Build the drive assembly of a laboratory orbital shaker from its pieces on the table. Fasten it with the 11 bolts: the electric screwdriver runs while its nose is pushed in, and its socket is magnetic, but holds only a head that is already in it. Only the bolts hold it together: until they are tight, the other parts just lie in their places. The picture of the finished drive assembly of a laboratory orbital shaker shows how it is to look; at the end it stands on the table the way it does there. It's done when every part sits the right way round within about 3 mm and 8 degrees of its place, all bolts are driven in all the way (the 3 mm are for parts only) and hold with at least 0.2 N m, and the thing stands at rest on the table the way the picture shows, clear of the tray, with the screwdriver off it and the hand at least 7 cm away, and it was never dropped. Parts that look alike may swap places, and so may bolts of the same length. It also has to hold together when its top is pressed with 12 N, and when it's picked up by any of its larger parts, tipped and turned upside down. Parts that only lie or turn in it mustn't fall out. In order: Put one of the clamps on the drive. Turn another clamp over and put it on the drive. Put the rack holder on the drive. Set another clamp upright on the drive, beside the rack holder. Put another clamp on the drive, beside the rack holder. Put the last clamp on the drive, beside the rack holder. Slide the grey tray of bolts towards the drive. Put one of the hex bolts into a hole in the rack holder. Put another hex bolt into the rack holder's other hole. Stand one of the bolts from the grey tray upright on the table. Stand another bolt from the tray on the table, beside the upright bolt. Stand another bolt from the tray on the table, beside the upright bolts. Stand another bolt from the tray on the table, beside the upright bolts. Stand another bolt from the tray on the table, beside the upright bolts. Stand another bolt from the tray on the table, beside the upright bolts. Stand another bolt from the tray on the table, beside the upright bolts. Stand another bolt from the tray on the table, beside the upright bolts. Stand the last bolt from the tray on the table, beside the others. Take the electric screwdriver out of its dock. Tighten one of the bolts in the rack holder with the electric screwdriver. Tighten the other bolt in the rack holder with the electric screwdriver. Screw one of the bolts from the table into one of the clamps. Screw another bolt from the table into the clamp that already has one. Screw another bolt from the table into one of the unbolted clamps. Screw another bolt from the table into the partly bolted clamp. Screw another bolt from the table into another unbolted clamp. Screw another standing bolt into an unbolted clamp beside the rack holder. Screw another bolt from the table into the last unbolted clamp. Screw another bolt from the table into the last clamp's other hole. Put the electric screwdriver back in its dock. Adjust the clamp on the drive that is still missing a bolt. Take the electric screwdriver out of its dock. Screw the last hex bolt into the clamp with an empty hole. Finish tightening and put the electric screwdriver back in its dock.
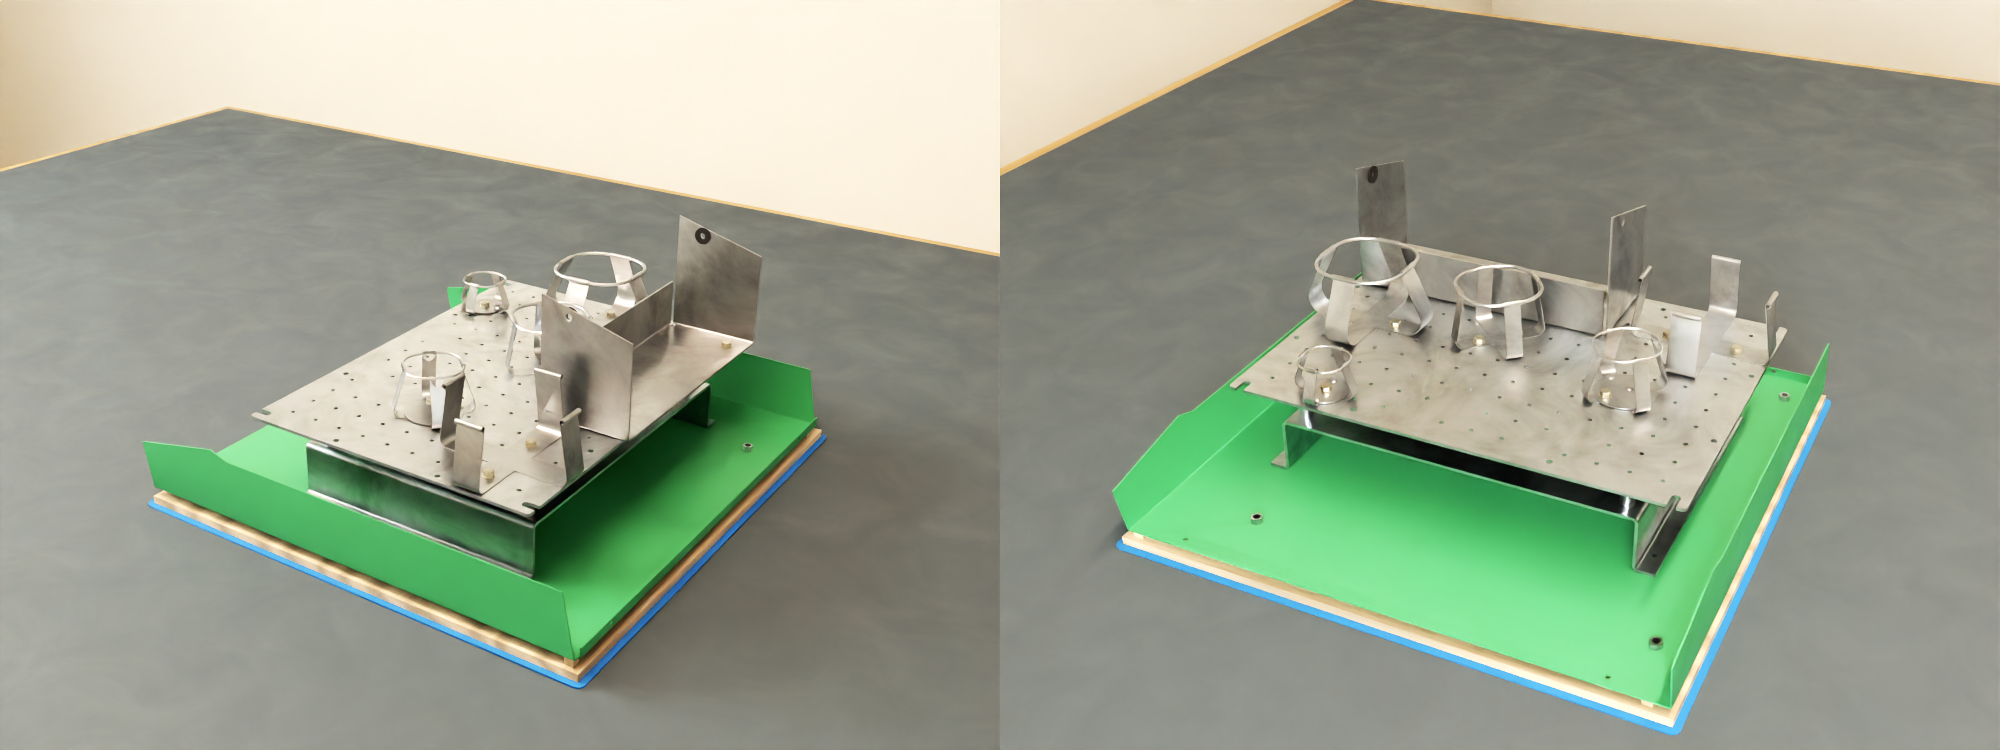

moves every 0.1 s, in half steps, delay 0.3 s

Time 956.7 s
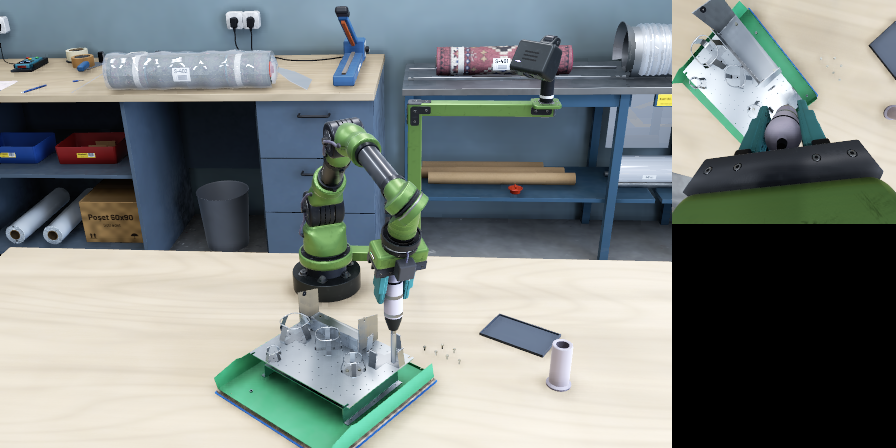C526 R520681534490595531595500530038e501622590

hold
R500506500
hold
R500506500
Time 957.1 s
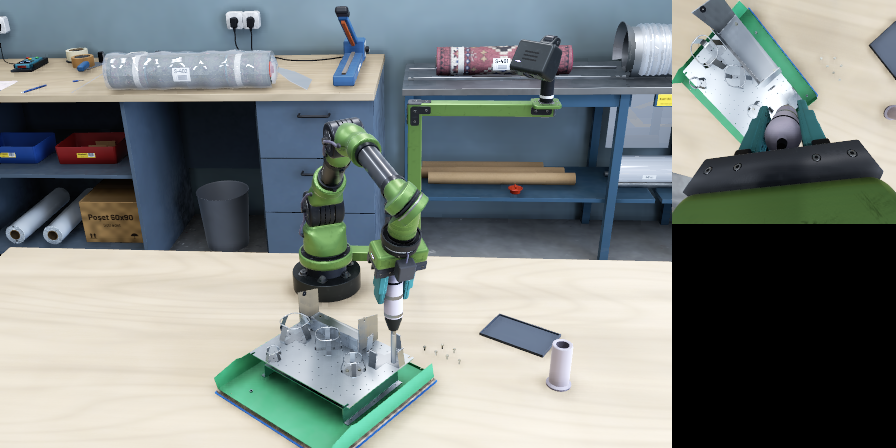C526 R520681534490595531595500530038e501622590

hold
R500506500
hold
R500506500
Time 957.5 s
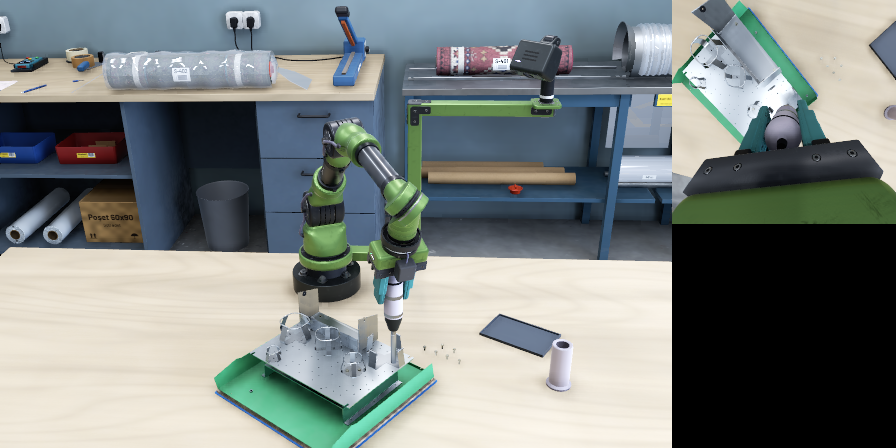C526 R520681534490595531595500530038e501622590

hold
hold
hold
hold
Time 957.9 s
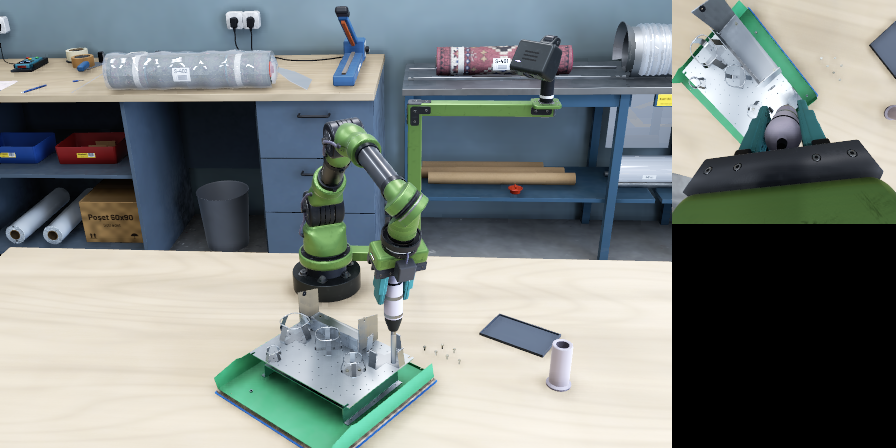C526 R520681534490595531595500530038e501622590

hold
hold
hold
hold
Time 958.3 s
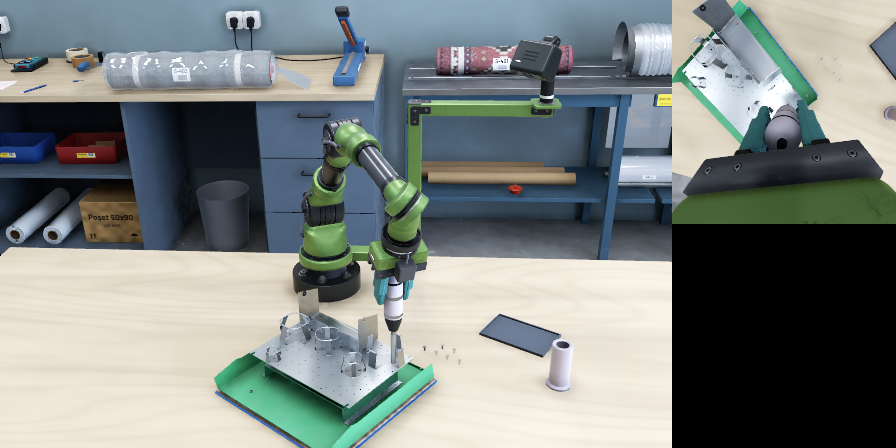C526 R520681534490595531595500531038e501622590

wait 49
R500502500
R500492500
R500480500
R498462501
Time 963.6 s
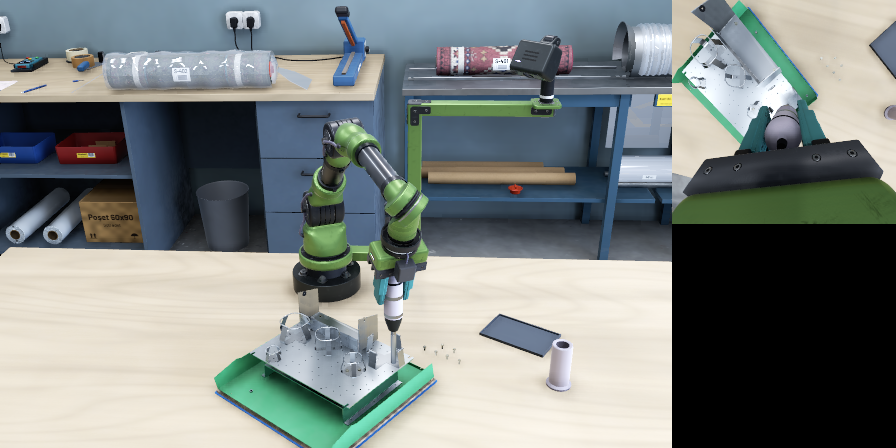C526 R520681534490595531595500530038e501622590

R498446501
R501444496
R507450498
R515460506500504500500
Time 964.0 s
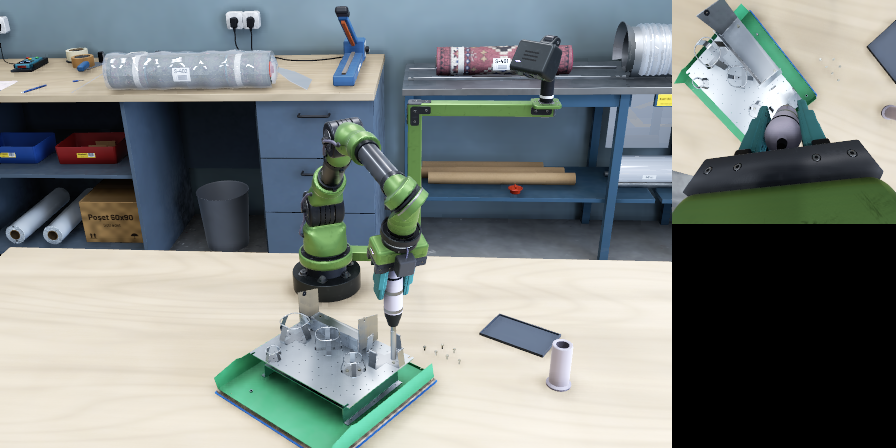C526 R519677534490595531595500530038e501621591

R523470521500506500500
R531484539500510500500
R539500554500514500500
R546522568500518500500
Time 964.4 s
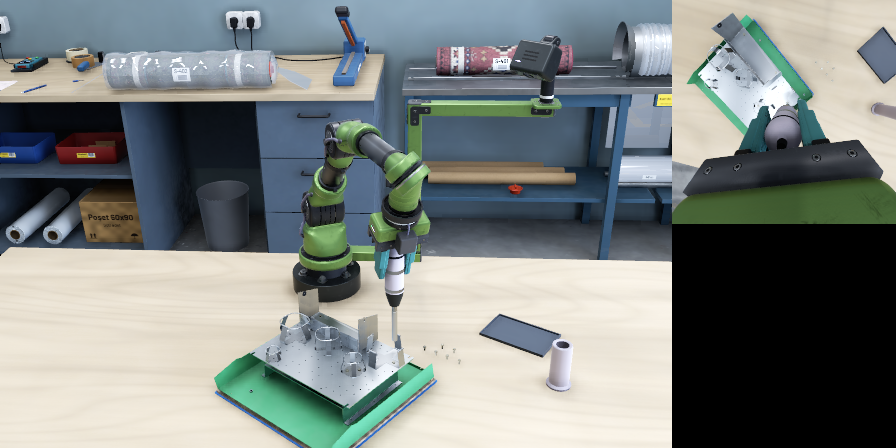C526 R521667535491595531596500529038e502622590

R548540575500518500500
R544552576500518500500
R539556572500518500500
R532558567500518500500
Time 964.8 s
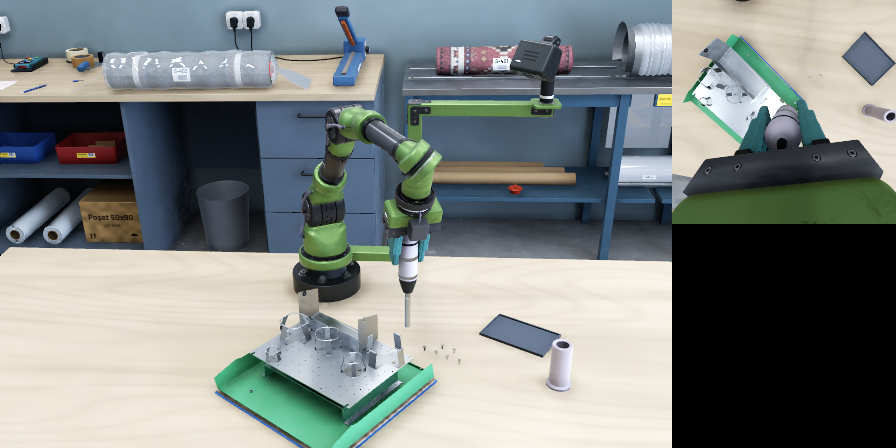C526 R529667545494595531598500520038e502616599

R524558556500516500500
R515564537500510500500
R509562521500506500500
R504552509
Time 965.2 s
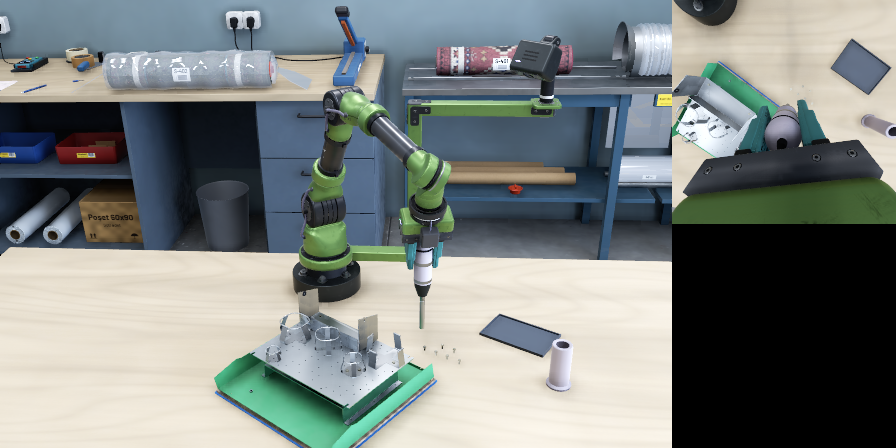C526 R537680561498595531600500507038e501610610

R499532502
R499514498
hold
R500498500
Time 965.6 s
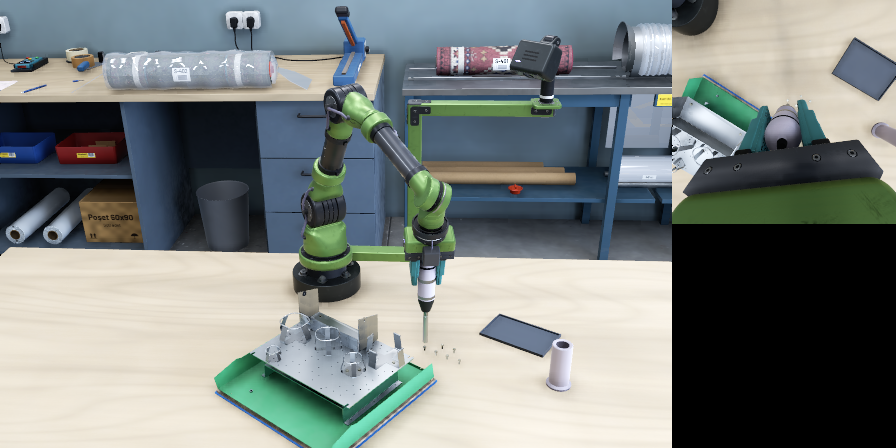C526 R540693567499595532600500501038e502610610

hold
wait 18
R501498504501498498500
R499502512502494499500
R498502516502494501500
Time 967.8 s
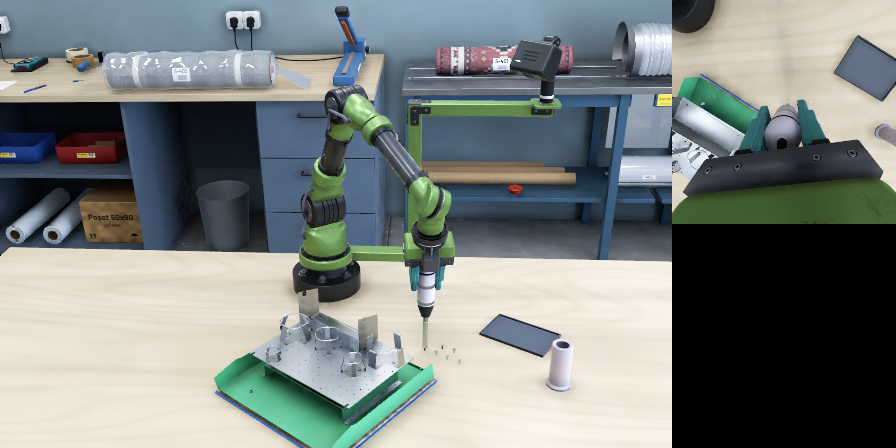C526 R540695567499595532600500502038e502610610

R499500510500496500500
hold
hold
hold
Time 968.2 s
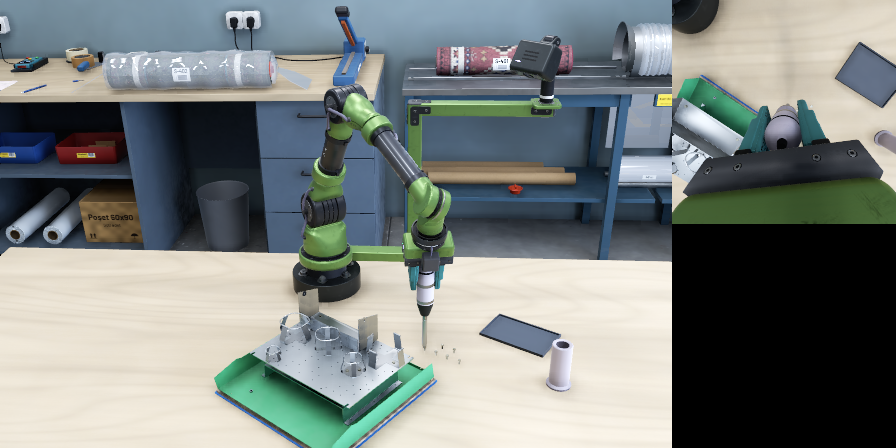C526 R539696569499595533600500505038e502610610

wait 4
R500504500
R500508500
R500506500
hold
hold
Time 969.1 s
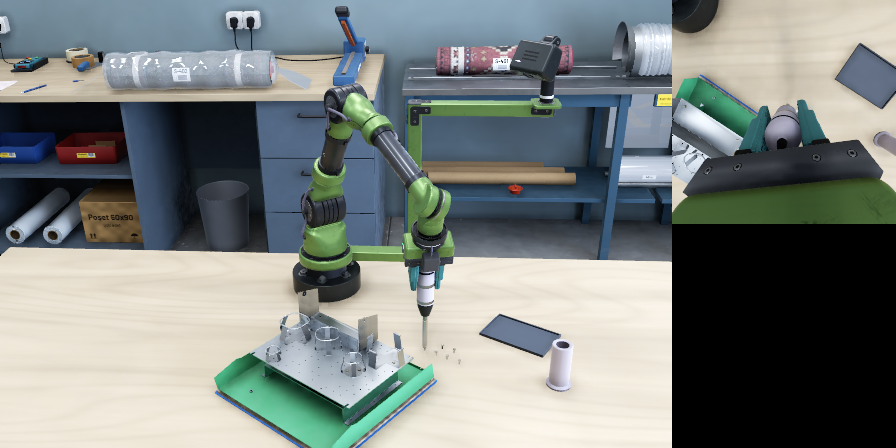C526 R539696569499595532600499505038e502610611

hold
hold
hold
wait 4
R500490500
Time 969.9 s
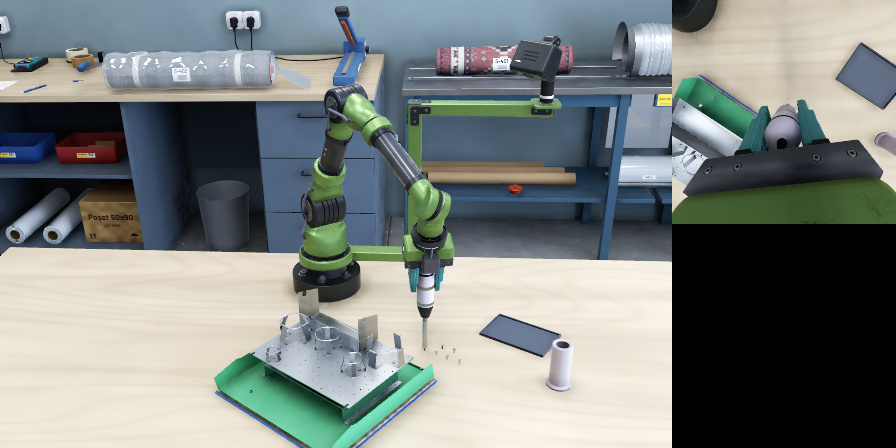C526 R539697569499595532600499505038e502610610

R500474500
R499452496
R496434493
R487428480
R476432465500502500500
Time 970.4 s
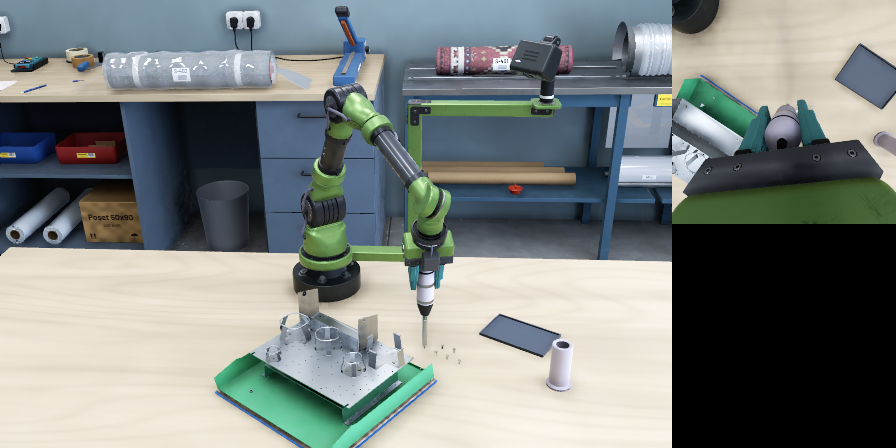C526 R539695569499595532600499505038e502609611

R466438449500504500500
R459438444
R452438441500504500500
R448440440
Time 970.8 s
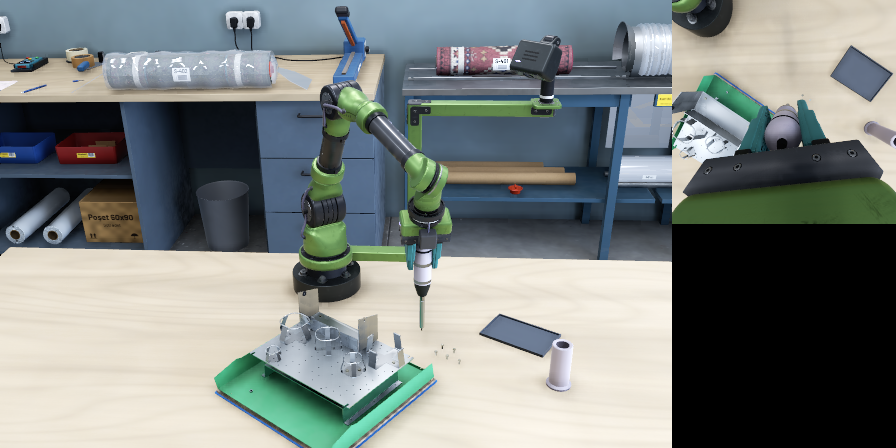C526 R537680565499595532600499505038e500609612

R443454441498504501500
R440474445498504501500
R445494452
R458508464500502500500
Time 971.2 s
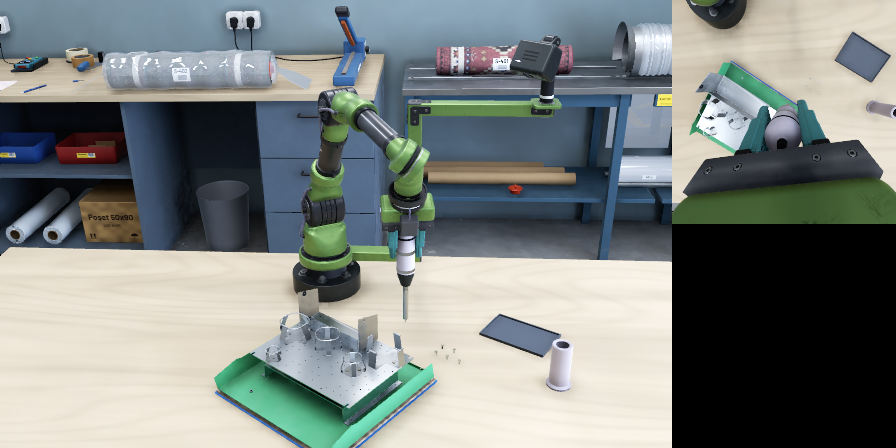C526 R527667553500595533600499502038e498611606

R473524478
R487540488
R495544497
R498538499
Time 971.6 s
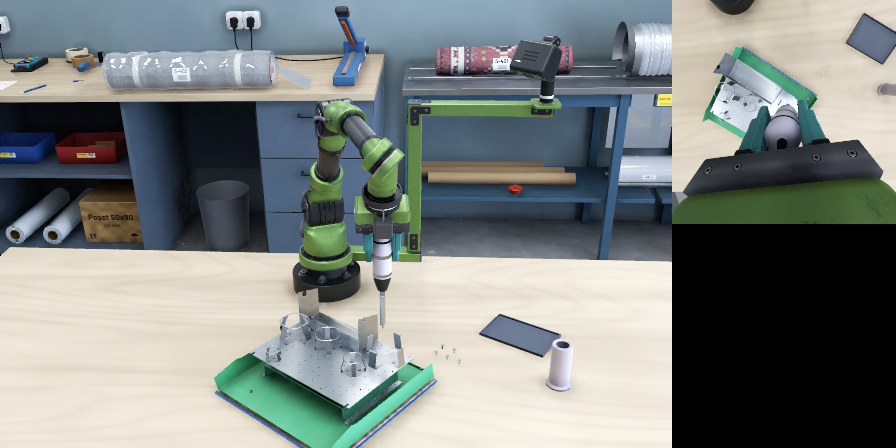C526 R515665543500595532600500500038e496614600

R500524500
R500510500
hold
hold
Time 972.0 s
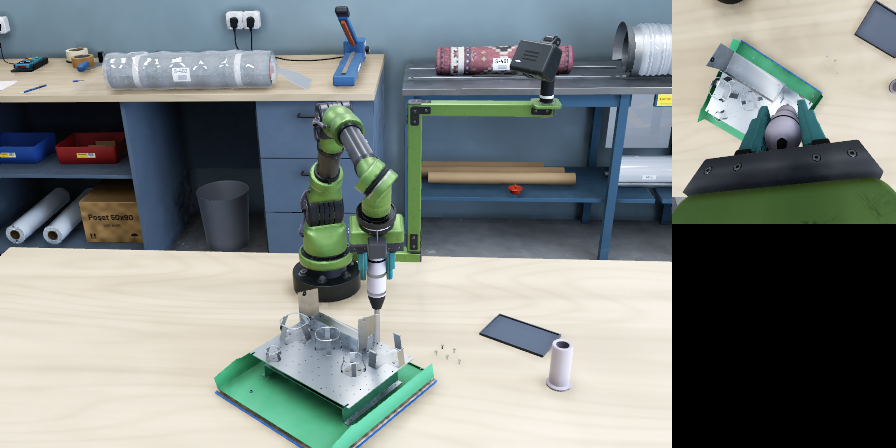C526 R513674541500595532600500500038e496615598

hold
Re488500497
hold
hold
hold
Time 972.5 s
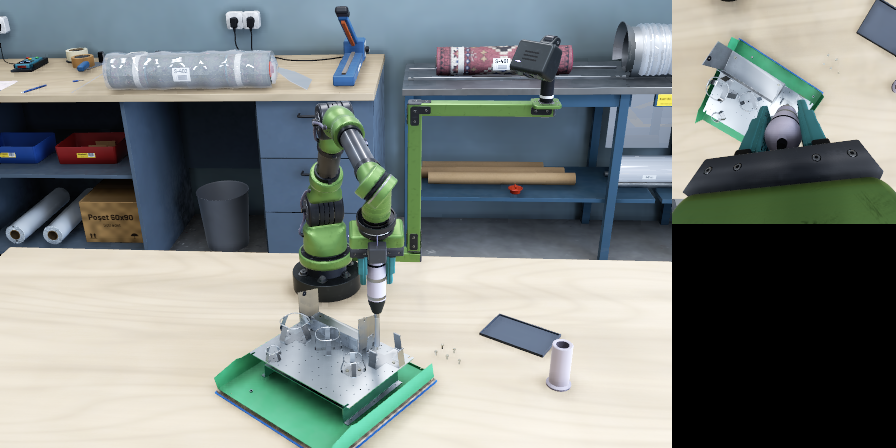C526 R513675541500595532600500500038e496615598

hold
hold
hold
hold
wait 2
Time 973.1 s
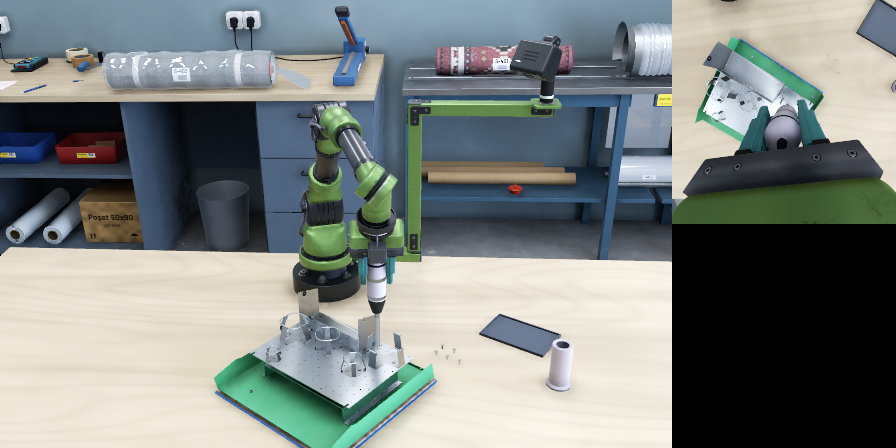C526 R513675541500595532600500500038e495615598

hold
hold
hold
hold
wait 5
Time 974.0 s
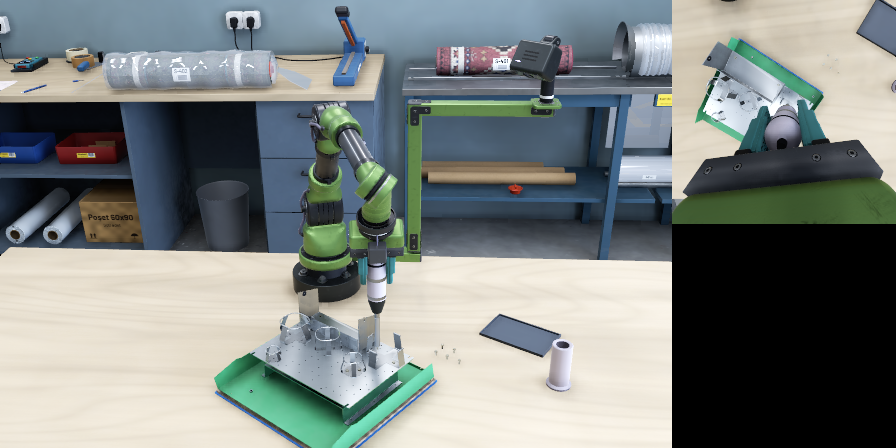C526 R513675541500595532600500500038e495615598

hold
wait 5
R500500500
R498508499
R498516501
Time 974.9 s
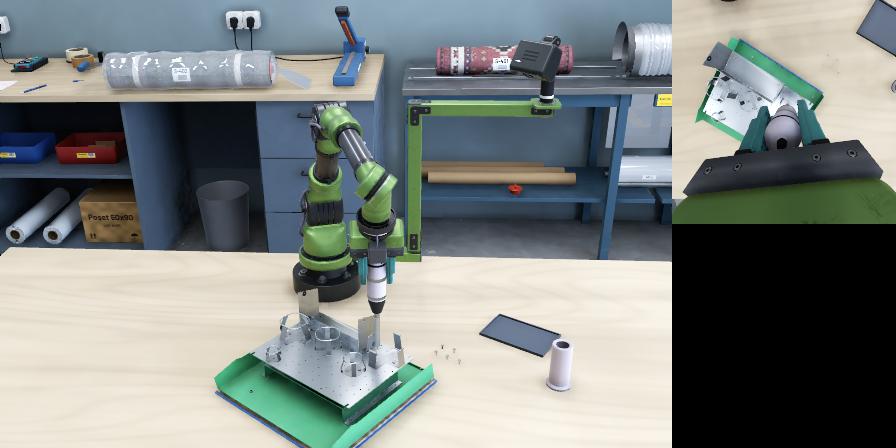C526 R513675541500595532600500500038e495615598

R498512501
hold
hold
hold
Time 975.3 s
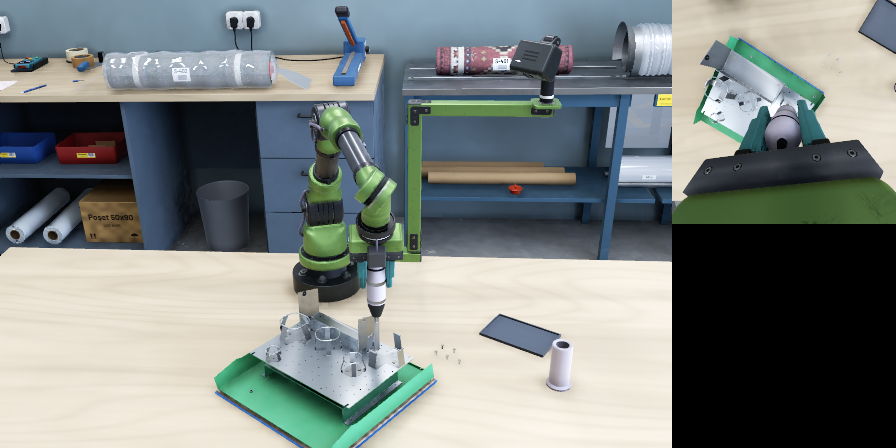C526 R513678541500595532600500499038e494615598

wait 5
R500500500
hold
R502498499
R505496497501500502500
hold
hold
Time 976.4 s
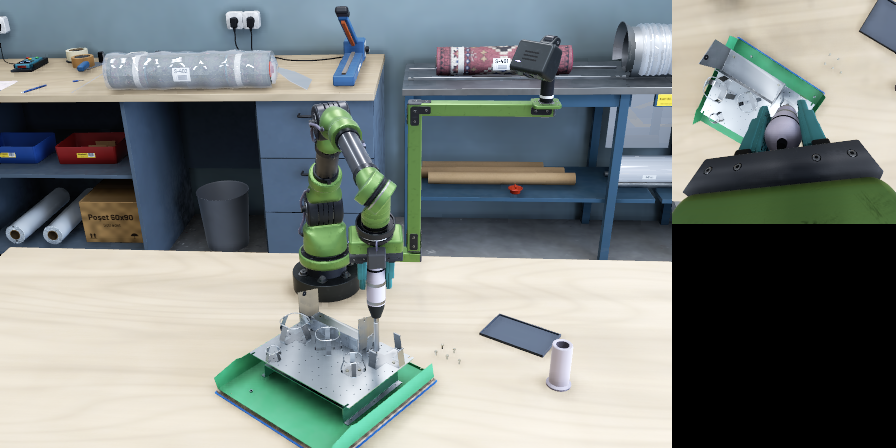C526 R513678541500595532600500500038e494615598

hold
hold
hold
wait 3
R500502500
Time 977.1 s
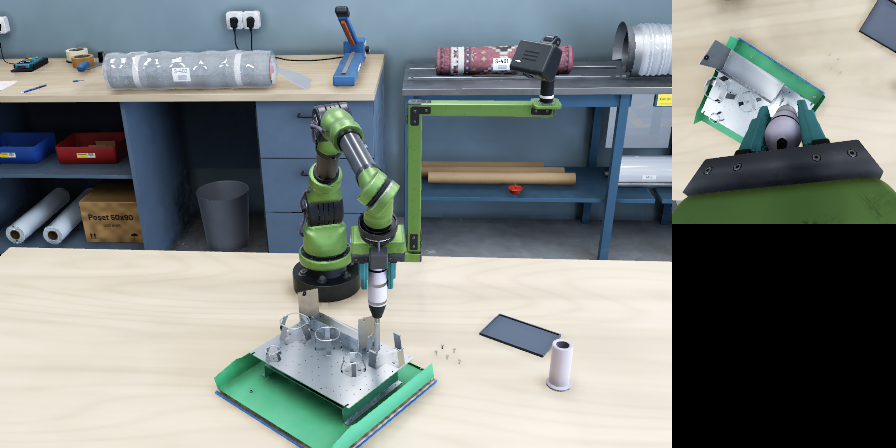C526 R514678541499595532600501500038e495615597

R500506500
R500506500
hold
hold
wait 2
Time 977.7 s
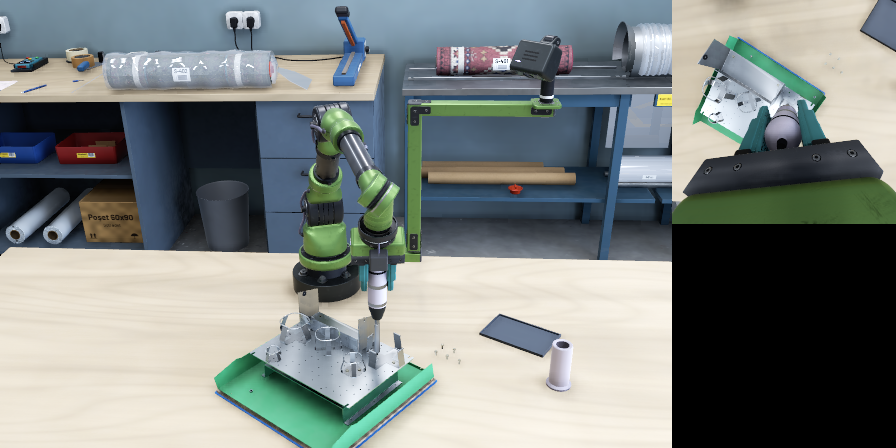C526 R514679541499595532600501500038e495615597

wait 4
R500500500
hold
R498500499
R498500499
R500502500
R500502500
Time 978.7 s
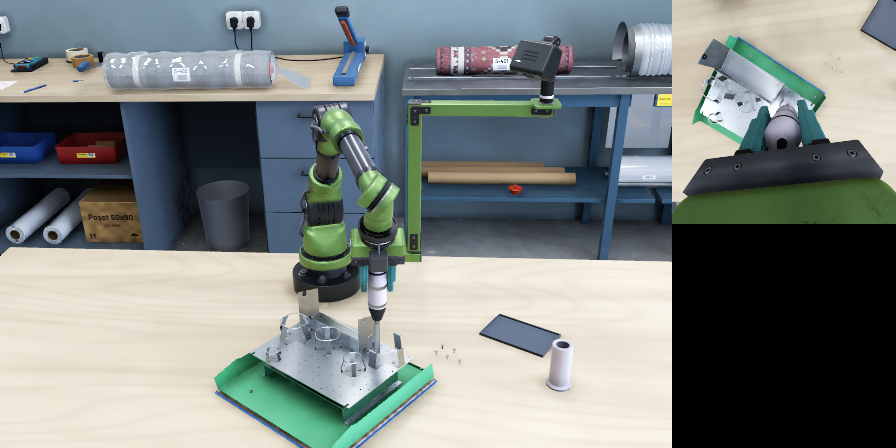C526 R514679541499595532600501500038e495615597

hold
hold
hold
hold
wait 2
